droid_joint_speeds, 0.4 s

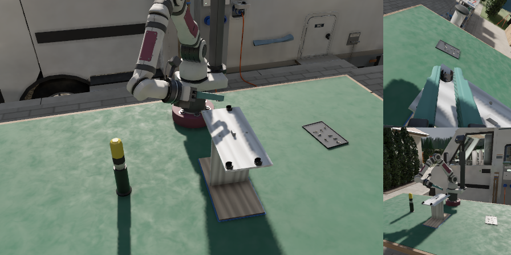R joints 36 33 105 -2 125 -36, 284 -8 252, -15 92 -36, 90 28 33, 19. Camera 1079 -308 745, -78 22 -58, 27 96 0

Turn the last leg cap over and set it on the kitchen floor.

[0.44, 0.22, 0.18, 0.14, 0.01, 0.48, 1.00]
